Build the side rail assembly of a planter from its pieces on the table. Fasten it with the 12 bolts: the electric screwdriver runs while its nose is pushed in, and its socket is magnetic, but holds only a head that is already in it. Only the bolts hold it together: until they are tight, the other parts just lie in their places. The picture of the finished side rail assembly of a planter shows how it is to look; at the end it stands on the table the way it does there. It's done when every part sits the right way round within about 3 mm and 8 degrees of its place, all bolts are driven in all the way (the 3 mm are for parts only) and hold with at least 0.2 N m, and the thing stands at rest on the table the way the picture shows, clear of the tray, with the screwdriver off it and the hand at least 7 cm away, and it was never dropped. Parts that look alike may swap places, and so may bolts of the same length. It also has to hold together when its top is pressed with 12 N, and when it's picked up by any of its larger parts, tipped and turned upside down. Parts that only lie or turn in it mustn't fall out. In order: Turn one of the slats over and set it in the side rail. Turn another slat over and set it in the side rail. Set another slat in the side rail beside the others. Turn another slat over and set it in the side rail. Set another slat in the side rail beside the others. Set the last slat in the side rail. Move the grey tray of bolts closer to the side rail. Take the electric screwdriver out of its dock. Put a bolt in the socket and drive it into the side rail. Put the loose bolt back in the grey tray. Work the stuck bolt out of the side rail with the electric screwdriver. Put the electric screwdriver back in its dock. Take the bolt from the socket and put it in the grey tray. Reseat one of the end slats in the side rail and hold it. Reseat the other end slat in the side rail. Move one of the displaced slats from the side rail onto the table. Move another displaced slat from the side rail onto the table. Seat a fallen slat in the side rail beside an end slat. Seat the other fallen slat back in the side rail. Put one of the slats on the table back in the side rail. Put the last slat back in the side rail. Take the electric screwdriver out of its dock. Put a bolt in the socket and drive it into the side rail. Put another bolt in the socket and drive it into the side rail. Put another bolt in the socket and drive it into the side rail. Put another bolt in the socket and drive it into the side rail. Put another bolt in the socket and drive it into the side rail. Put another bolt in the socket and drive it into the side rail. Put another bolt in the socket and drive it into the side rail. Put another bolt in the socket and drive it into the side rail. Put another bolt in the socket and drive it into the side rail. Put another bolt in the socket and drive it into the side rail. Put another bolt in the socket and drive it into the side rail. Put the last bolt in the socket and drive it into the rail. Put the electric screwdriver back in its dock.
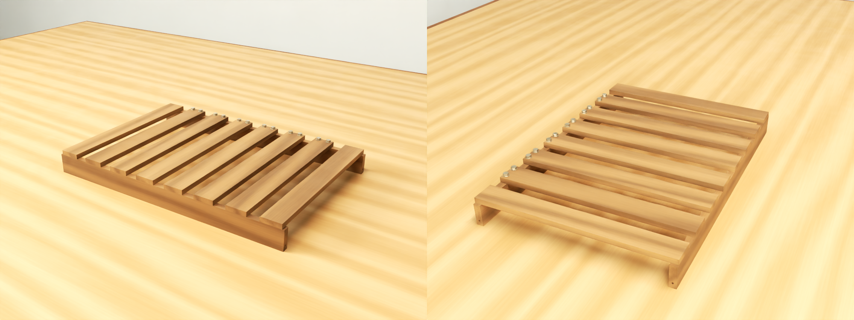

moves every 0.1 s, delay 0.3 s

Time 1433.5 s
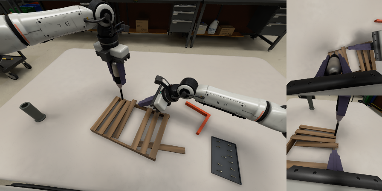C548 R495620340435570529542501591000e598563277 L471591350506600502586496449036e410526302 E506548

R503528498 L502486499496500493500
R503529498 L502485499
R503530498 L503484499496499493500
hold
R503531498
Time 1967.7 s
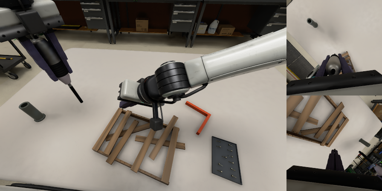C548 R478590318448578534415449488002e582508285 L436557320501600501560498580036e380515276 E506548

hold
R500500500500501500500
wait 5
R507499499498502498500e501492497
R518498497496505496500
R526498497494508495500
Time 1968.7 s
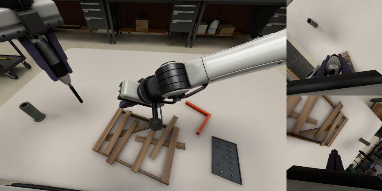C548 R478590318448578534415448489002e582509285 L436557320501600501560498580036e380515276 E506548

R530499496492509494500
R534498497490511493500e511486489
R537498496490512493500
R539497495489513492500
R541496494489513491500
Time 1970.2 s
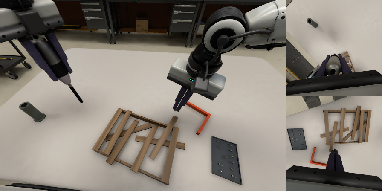C548 R532586311494600506418491556002e599498270 L436557320501600501560498580036e380515276 E506548

hold
hold
R499500500
hold
hold
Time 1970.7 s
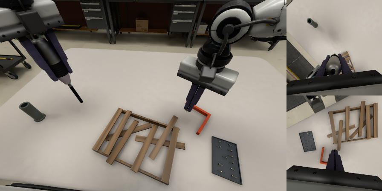C548 R540585310500600498423501564002e600497269 L436557320501600501560498580036e380515276 E506548

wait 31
B498500500
B487500500
B472500500
B461500500
B461500500
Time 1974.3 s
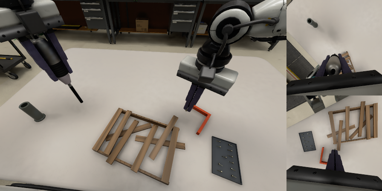C548 R539585310500600498423501564002e599497269 L436557319501600501560499580036e380515276 E506548

B471500500
B487500500
hold
hold
hold
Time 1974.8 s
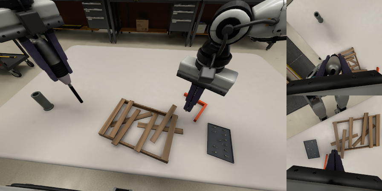C548 R540584311500600499424500565002e599497269 L437557322501600502561498579036e380515279 E506548

hold
hold
hold
hold
hold
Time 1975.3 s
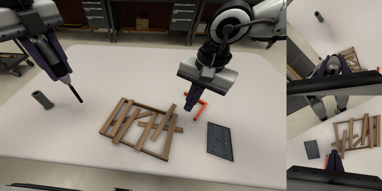C548 R540585311500600498424501565002e600497270 L437557322501600501561499579036e380514279 E506548

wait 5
E512500
E538500
E568500
E587500
E585500
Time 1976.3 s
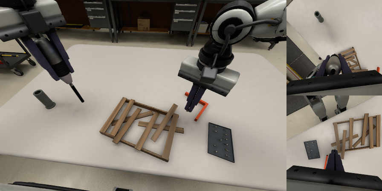C548 R541585310500600499425501566002e600496269 L438557323501600501561498579036e381514281 E508548

E562500
hold
hold
hold
hold
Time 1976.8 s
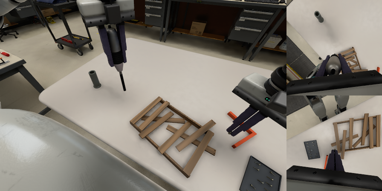C549 R574589290499600499454501589002e614500230 L483561339501600501586498551036e414518321 E529548

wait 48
L499499501
L492500507501498501500
L485501515502495501500
L480502520502493501500
L477502523502493502500
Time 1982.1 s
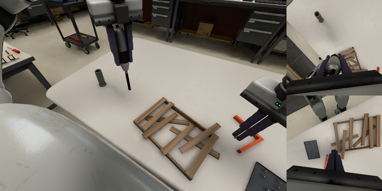C549 R577589287499600499458501591002e613500224 L488561340501600501589498546036e418518326 E532548

L475502525503492503500
L474503526504491503500
L472503527504491502500
L470503528504491502500
L468503530504491503500
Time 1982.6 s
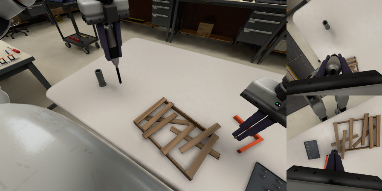C549 R577589287499600499458501591002e613500224 L476563353497600505581499559036e413521324 E532548

L468503530503491503500
L470503529503491503500e495500497
L471503527504491503500
L473502525504492502500
L475502524503493502500
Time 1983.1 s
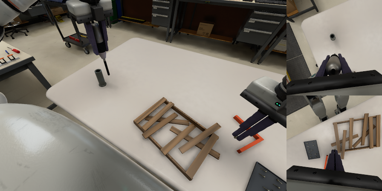C549 R577588287499600499458501591002e613500224 L459565369492599510570499572036e408524321 E532548

L478502521503493502500
L482501517503494502500
L490500510
L497499503
hold
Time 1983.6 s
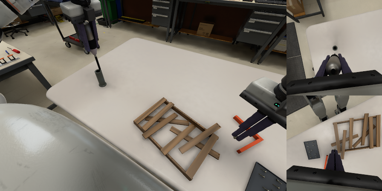C549 R577589287499600499458501591002e613501224 L446568381487598513559498580036e407526321 E532548

hold
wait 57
L500499501
L498500502
L496503504
L493506506
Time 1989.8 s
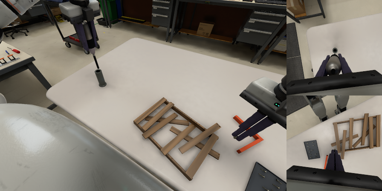C549 R577589287499600499458501591002e613501224 L443568384485598514557497582036e407526321 E532548

L492510507
L493516506
L496521505
L498524502
L500526500
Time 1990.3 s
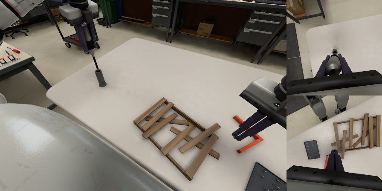C549 R577589287499600499458501591002e613501224 L441570386485598514557497582036e406527321 E532548

L501527500
L501526500
L501525500
L501522500
L500519500
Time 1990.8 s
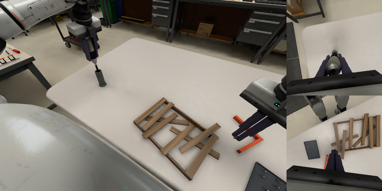C549 R577589287499600499458501591002e613501224 L439585388485598514557497582036e404531320 E532548

L499513500
L499509500
L500507499
L501505499
L501504498
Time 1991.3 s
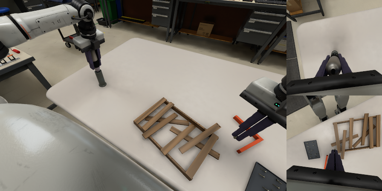C549 R577589287499600499458501591002e613501224 L439597388485598514557497582036e403534319 E532548

L501504497
hold
hold
L502502497
hold
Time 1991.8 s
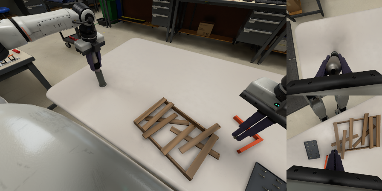C549 R577589287499600499458501591002e613501225 L439600389485598516557496582036e403535319 E532548

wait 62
L502501497
L501502498499500499534
hold
L501501498
L501500498498500500500
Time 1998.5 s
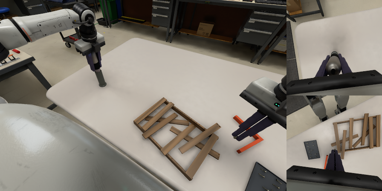C549 R577589287499600499458501591002e613501224 L439600389485598516557496582036e403535319 E532548

hold
hold
hold
R503502498 L500497499
R508505496500501500500 L501492499e500494500
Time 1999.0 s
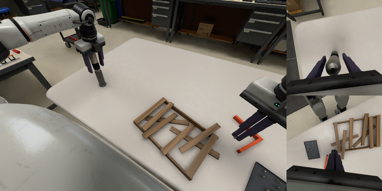C549 R577589287499600499458501591002e613501225 L439600389485598514557497582070e403535320 E532548

R517510492500503500500e509507488 L501484499
R526515487500504500500 L502477499e502493500
R533519483500505500500 L502469499
R536519481500505500500 L502461500
R536521480500505500500e519522473 L502461498
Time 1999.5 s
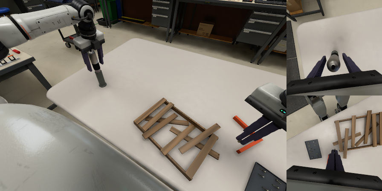C549 R581592285499600499460501592002e616502222 L439597388485598514557497582070e404534320 E532548

R537521481500505499500e518526472 L502461498
R537521481500506499500e515528472 L502465498
R537522481500506499500 L502469498
R537522482500505499500e508524474 L501476499
R536521481499505500500 L501485499
